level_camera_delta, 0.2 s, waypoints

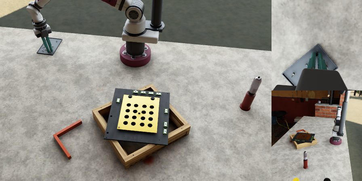R -482 950 1192, 12 98 -12, -83 3 -56, 6. Camera 966, 0 73 68, 100 0 0

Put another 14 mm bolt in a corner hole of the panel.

R498479488499500500494
